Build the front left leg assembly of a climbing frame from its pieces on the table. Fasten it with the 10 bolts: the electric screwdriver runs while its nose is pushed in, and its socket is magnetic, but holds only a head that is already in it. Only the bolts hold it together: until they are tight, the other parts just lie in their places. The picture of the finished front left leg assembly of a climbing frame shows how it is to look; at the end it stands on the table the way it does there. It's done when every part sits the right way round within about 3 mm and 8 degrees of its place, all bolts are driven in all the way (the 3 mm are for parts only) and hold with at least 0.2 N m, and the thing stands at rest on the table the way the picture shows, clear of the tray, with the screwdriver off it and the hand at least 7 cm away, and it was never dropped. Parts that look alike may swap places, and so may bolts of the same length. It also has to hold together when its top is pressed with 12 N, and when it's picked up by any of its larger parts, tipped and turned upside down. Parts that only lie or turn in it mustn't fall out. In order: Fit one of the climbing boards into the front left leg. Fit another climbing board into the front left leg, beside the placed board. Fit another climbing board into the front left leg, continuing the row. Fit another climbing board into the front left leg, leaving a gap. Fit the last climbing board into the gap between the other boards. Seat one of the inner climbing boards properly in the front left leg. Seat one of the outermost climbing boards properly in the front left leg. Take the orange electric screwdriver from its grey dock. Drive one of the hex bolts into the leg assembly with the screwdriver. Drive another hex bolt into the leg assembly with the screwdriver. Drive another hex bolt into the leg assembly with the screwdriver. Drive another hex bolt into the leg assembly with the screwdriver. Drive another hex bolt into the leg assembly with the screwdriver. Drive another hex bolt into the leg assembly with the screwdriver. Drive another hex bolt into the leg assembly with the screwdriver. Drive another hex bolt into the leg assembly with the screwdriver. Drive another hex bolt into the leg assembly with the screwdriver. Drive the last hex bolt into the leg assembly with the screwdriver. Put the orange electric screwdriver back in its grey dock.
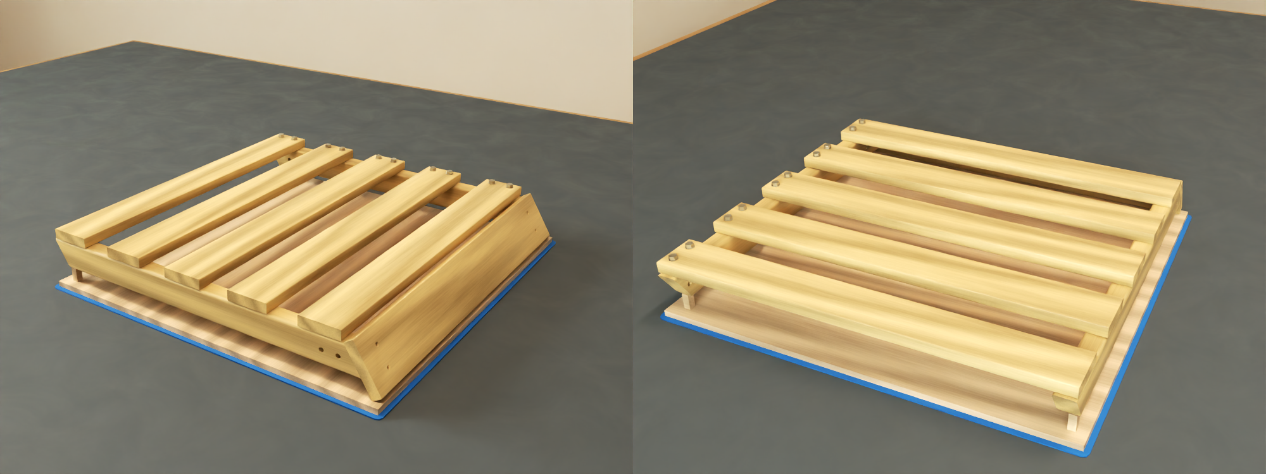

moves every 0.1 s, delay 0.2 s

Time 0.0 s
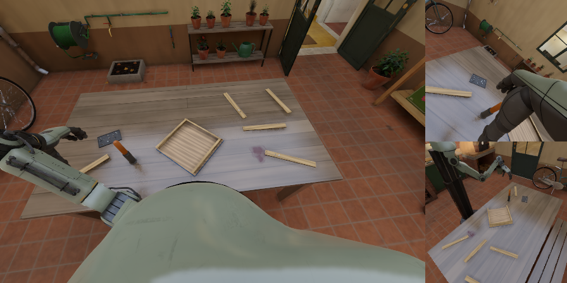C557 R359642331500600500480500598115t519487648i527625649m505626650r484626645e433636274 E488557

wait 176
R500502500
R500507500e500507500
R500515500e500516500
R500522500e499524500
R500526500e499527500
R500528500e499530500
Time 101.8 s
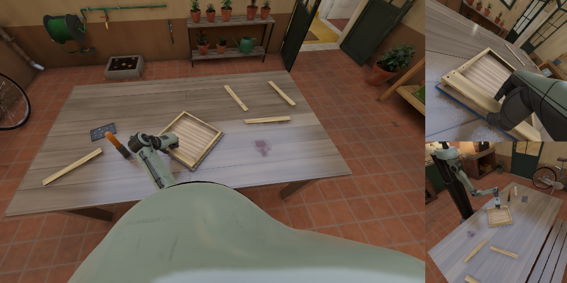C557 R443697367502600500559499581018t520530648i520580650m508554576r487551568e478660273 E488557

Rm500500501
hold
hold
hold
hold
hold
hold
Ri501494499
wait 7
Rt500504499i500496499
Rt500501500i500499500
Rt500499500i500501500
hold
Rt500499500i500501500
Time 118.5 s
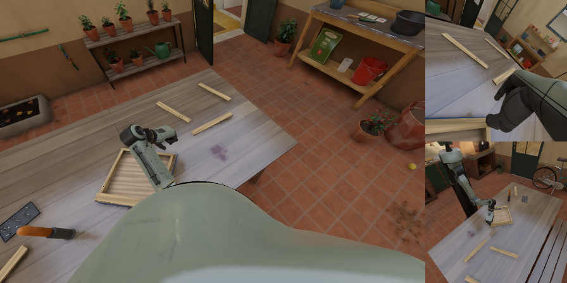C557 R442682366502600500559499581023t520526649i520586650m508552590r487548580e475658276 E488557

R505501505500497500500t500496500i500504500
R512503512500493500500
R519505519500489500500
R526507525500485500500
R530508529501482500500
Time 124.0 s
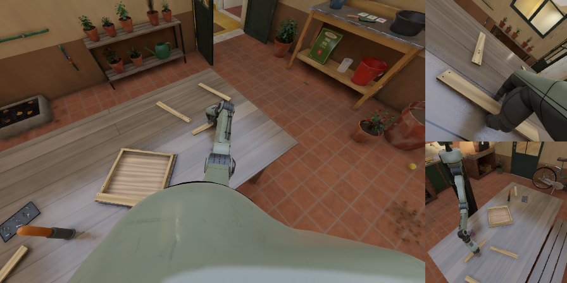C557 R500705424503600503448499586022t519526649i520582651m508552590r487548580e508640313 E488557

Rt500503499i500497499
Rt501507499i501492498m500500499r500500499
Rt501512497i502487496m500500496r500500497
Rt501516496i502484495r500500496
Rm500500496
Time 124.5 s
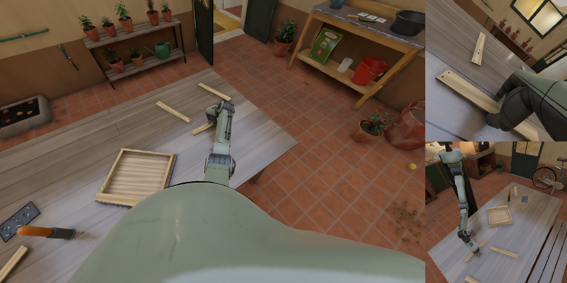C557 R500705424503600503448499586018t519528649i521578651m508552589r487548579e508640313 E488557

Ri502485496m500500496r500500496
Rm500500496
Rm500500496r500500497
Rt502516497m500500496r500501497
Rm500500496r500501497
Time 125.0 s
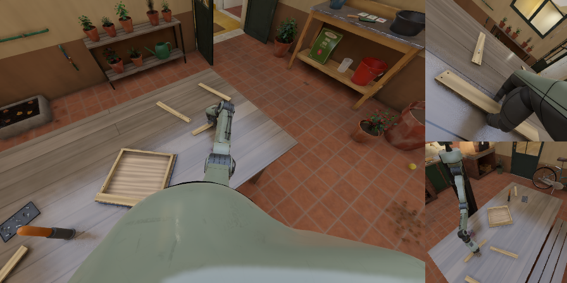C557 R500706424503600503448499586017t519528648i521577650m508552583r487548574e508640313 E488557

Rm500500496r500501497
Rm500501497r500501497
Rr500501498
Rm500501499r500502499
R500502499r500502499
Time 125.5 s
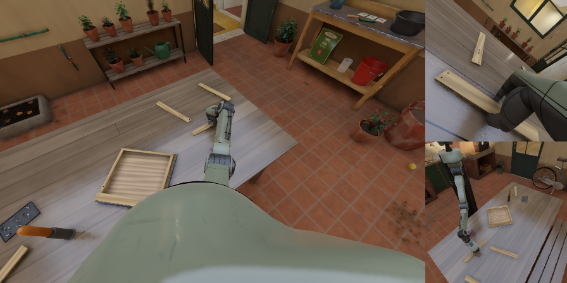C557 R500706424503600503448499586017t519528649i521577650m508553577r487550569e508640313 E488557

R500500499
R499495500
R499489500
R500484500
R501485499
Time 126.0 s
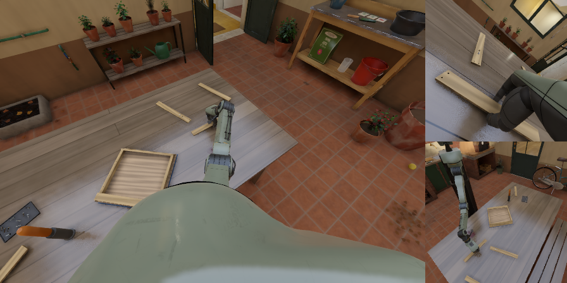C557 R500703423503600503449499586018t519528649i520577650m509554576r487552567e508641312 E488557

R501489500
R500493500
hold
hold
hold
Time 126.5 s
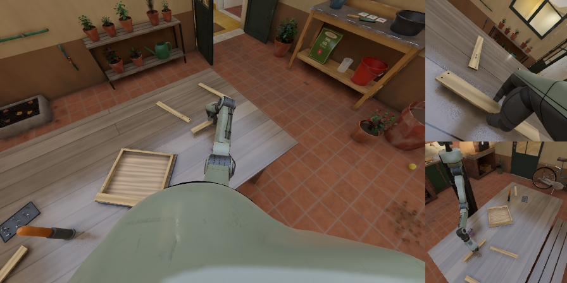C557 R500698423503600503449499586018t519528649i520577650m509554576r487552567e508641312 E488557

hold
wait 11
R499499499
R495498497500501500500
R489496493500502500500
R479492488500504501500
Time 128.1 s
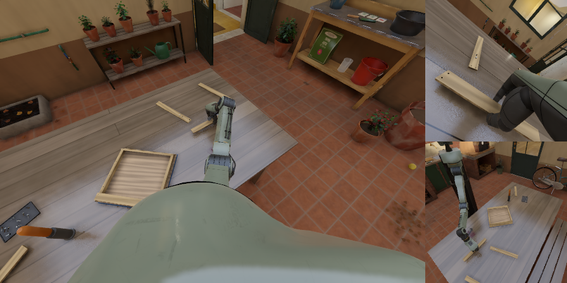C557 R500698423503600503449499586018t519528649i520577650m509554576r487552567e508641312 E488557

R471489483500506501500
R463487479500507500500
R459487476499507500500
R457489474499507501500
R457490473499507501500
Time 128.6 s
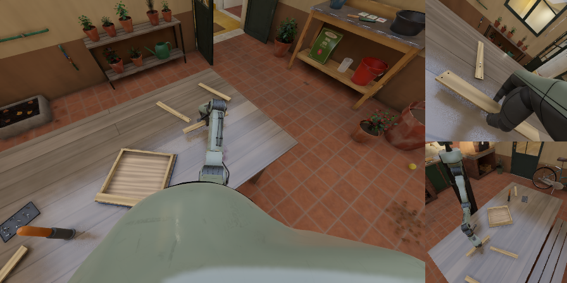C557 R487693416502600503457498590018t519528649i520577650m509554576r487552567e501648302 E488557

R457491472499507500500
R458492471499507500500
R458494470499507501500
R459495468499506501500
R460496466500506501500
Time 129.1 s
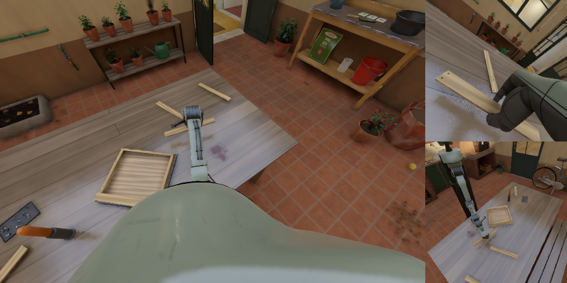C557 R462688399502600502471498596018t519529649i520577650m509554576r487552567e490657287 E488557

R461496466499506501500
R462497466499506500500
R463498465499506500500
R464498463499506501500
R466498461499506501500
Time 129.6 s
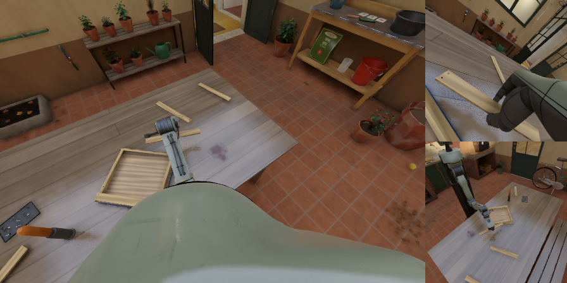C557 R440685380501600502483498599018t519529649i520577650m509554576r487552567e484660275 E488557

R468498459499505500500
R468499458499505500500
R469500458499506501500
R471502458499506501500
R473503457499505500500
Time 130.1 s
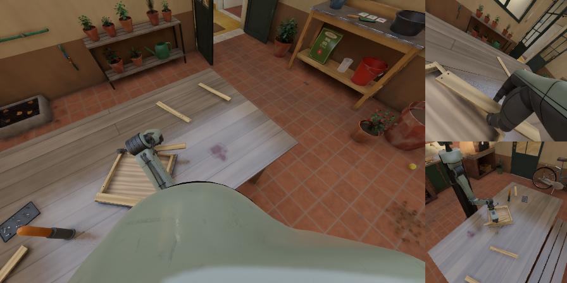C557 R424684360500600502494498600017t519529649i520577650m509554576r487552567e481662267 E488557

R474503456499505500500
R476503455499505501500
R479503453498505501500
R482503453498506500500
R484504456499506500500
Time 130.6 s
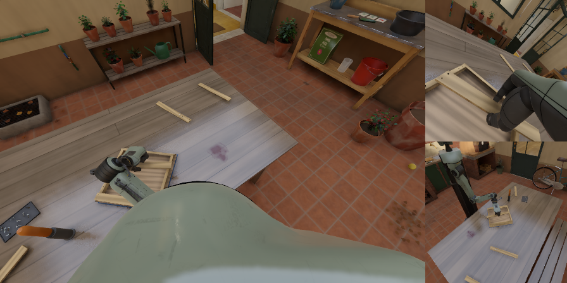C557 R408686333499600503506497600017t519529649i520577650m509554576r487552567e479663257 E488557

R487506463499504500500
R490507472498503500500
R494506483
R498504492499501500500
R500502498
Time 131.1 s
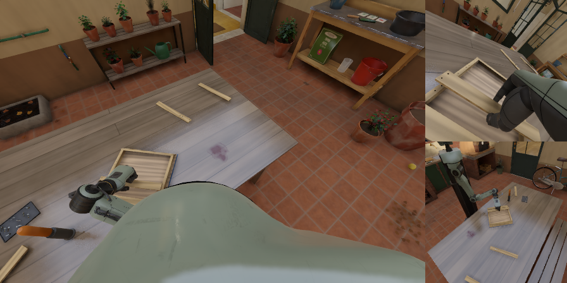C557 R401688313498600502515498599017t519529649i520577650m509554576r487552567e477663253 E488557

hold
hold
hold
hold
hold
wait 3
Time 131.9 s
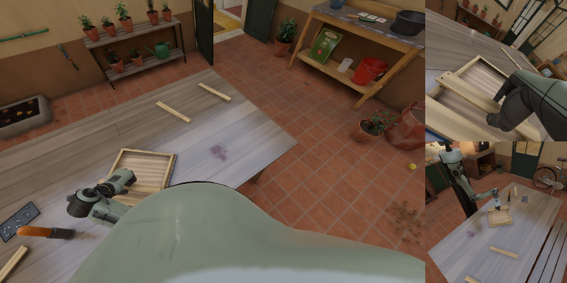C557 R401689312498600502516499599018t519529649i520577650m509554576r487552567e477663253 E488557

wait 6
Rt501515497
hold
hold
hold
Rt501516497
hold
hold
Rt502515497
hold
hold
hold
hold
hold
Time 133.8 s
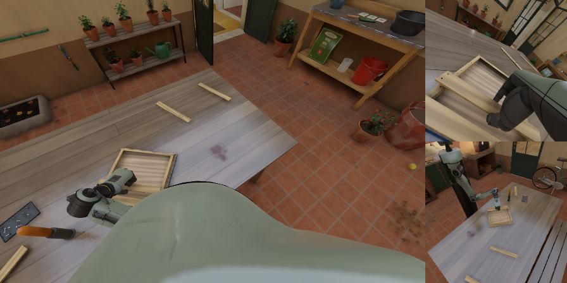C557 R401689312498600502516499599017t519529649i520577650m509554576r487552567e477663253 E488557

Ri502486496
R500502500t501512498i502488497
R500505500t501511498i502489497
R501509499501499501500t501510498i502490498
R501513499t501510498i501491498
R501513499500500501500t501509498
R500510499i501491498
R500505500
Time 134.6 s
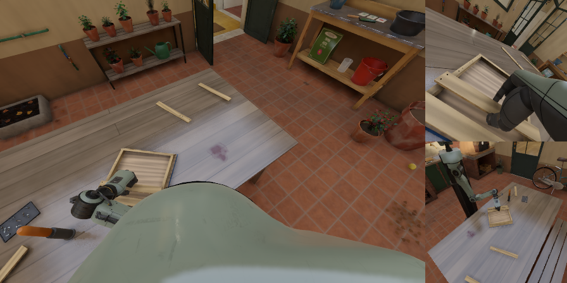C557 R401693312498600503515498599018t519528649i521578651m509554576r487552567e480664252 E488557

R501502500
R501501500r500500501
Rt500506499m500500501
Rr500499501
hold
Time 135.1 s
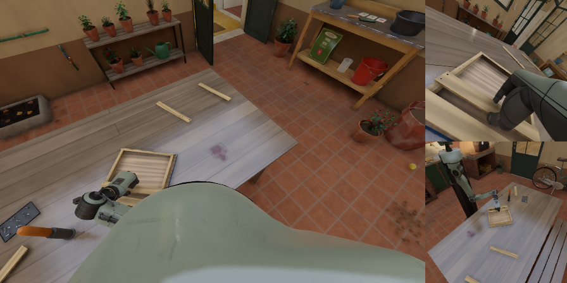C557 R401696311497600502515498599014t520531648i521575650m509554576r487552568e480664252 E488557

hold
hold
hold
hold
hold
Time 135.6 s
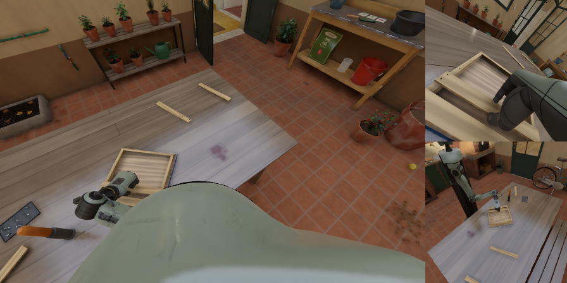C557 R401695312497600502515498599014t519531648i521575650m509554577r487551569e480664252 E488557

hold
hold
Ri500498500
Rt500502500
Ri500498500
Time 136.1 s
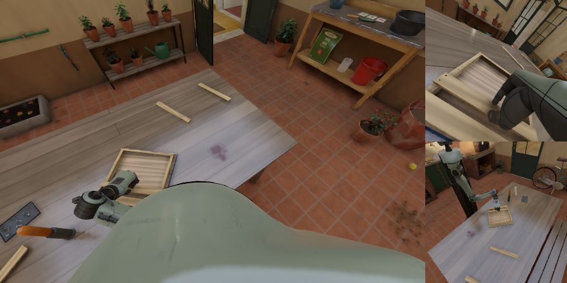C557 R401694312497600503515498599006t520536647i522570649m509554577r487551569e480664252 E488557

Rt500502500
Rt500503500i500497499
hold
Ri500498499m499500501r500500501
Rt500499500i499504500m499499504r500499504
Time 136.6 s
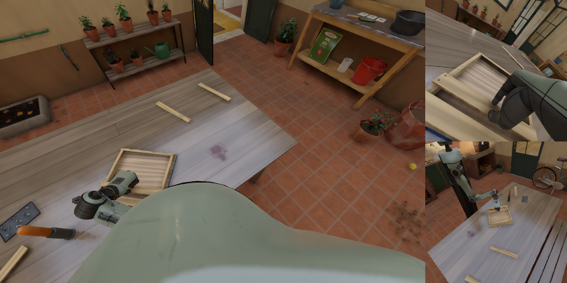C557 R401694312497600503515498599005t520537647i522569649m509554577r487551569e480664252 E488557

Rt500493501i498512501m499498509r500499506
Rt500490501i498516501m500498509r500499507
Rt500490501i498513501m500500507r500499507
Rt501489502m500501504r500499505
R500504501501500500500r500499503
